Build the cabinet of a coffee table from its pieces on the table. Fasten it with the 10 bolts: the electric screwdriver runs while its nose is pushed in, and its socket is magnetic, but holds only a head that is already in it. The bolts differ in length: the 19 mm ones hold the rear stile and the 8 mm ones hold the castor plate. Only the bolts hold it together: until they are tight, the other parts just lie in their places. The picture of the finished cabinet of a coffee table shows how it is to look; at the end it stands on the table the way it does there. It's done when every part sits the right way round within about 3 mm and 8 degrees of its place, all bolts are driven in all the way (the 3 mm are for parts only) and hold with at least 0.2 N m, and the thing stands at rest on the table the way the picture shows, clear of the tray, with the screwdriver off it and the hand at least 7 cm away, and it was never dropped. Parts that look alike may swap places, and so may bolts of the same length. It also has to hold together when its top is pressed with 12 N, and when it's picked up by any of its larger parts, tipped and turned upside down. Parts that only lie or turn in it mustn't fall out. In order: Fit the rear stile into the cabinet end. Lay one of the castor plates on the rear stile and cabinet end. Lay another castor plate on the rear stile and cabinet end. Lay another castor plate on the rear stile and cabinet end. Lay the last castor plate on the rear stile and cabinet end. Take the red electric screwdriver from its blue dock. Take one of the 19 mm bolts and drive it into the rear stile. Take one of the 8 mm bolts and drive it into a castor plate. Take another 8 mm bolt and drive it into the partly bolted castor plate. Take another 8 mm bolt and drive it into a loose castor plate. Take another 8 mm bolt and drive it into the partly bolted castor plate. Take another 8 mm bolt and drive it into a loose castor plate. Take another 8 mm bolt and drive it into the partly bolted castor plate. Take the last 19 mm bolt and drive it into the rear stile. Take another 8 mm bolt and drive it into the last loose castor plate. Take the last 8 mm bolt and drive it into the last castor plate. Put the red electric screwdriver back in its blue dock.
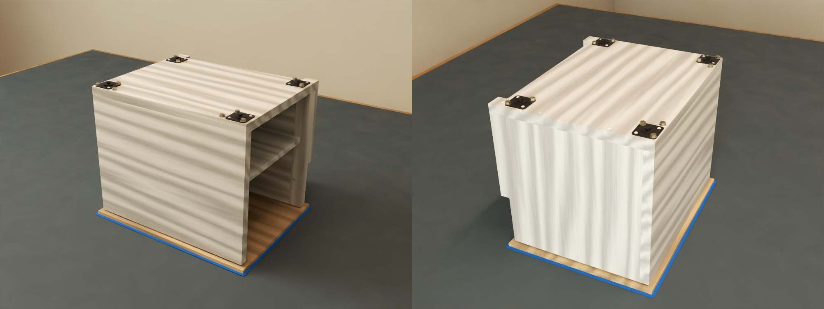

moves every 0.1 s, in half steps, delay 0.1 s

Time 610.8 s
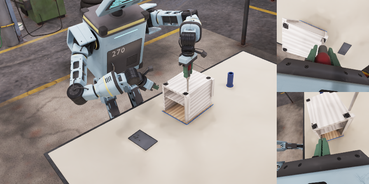C536 R503762623558569543560499420002e397743594 L545738614499600501438500421035e559690689

L440472545484496523500e545494560
L430482556482494529500
L426486555482494531500
L427488553482494531500
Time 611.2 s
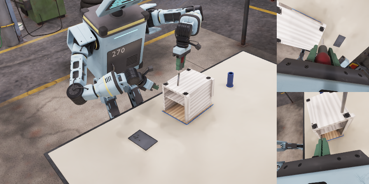C536 R503762623558569543560499420002e397743594 L534731623484598489442482420035e567689701

L430488548483496530500
L441496541487496525500
L456504527490496517500
L473512510496498509500
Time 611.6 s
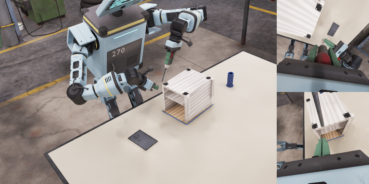C536 R503763623558569543560499420002e397743594 L518730634464590475452459422035e575695714

L487514498
L494510495
hold
hold
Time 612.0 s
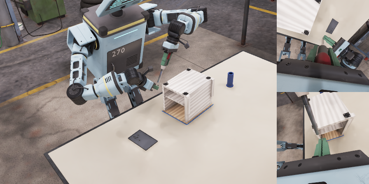C536 R503763623558569543560499420002e397743594 L515732634462589474454458422035e575696714

hold
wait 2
L500500500499500502500
hold
L502498501
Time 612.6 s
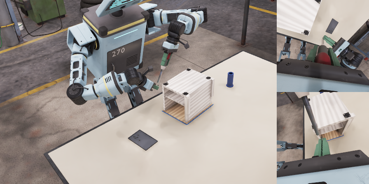C536 R503763623558569543560499420002e397743594 L515732634462589474454457422035e575696714

hold
hold
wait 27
L498500499
L499506494
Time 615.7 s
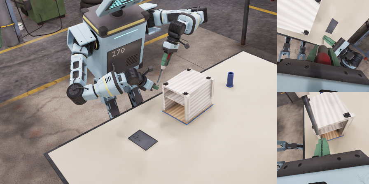C536 R503763623558569543560499420002e397743594 L515732634462588473454457422035e575696714

L500510490
L501510488
L500508490
L501506496
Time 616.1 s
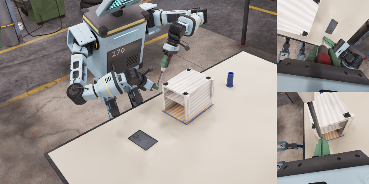C536 R503763623558569543560499420002e397743594 L515734631462589474454457422035e575697712

L501502498
L501500498e498492499
hold
L500502500
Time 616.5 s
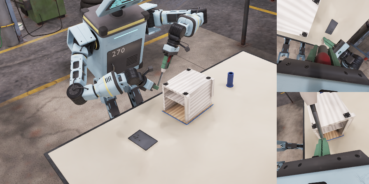C536 R503763623558569543560499420002e397743594 L515735631462588473454457422035e575697712

R500498500 L500502503
L499502504
hold
L496500502
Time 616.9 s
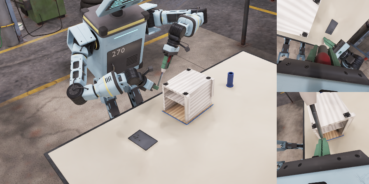C536 R503763623558569543560499420002e397743594 L515735631462588473454456422035e575697713

R500498500501500498500 L496498499
L497498498
L498500496
L500500497
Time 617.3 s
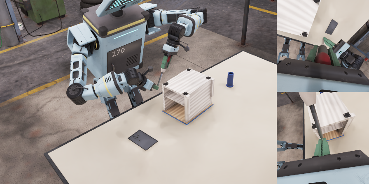C536 R503763623558569543560499420002e396743594 L515735631462589474454457422035e575697712

L501502498
L502502501
hold
L500502503
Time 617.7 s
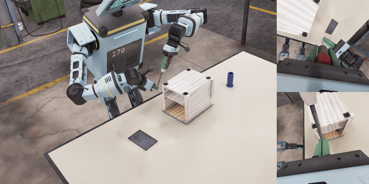C536 R503763623558569543560499420002e397743594 L515735631462588474454457422035e575697712

L499502502
hold
L498500499495516494500
L497500498477552484500
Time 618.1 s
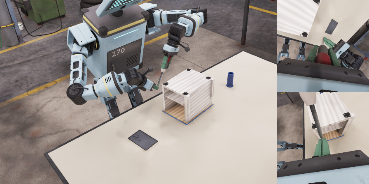C536 R503763623558569543560500420002e397743594 L515735631462589473450456426035e575697712

L497500498466580475500
L498502499461590472500
L498502499458592472500
L500502500458594472500e500512497
